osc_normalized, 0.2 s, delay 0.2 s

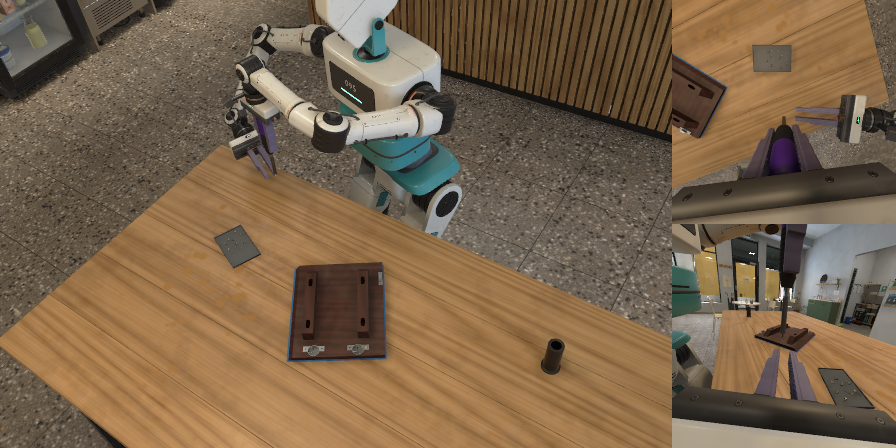R 380 -158 139, 14 98 -16, 99 -15 -5, 17. L 381 -111 286, 0 0 -100, 5 -100 0, 31. Base. Camera 974 1223 1479, -34 -59 -74, -80 59 -10

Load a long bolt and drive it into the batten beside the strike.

[0.205, 0.039, -0.029, -0.127, 0.321, -0.104, 0.74, 0.076, 0.266, -0.046, 0.000, 0.000, 0.000, 0.63, 0.000, 0.000, 0.000]
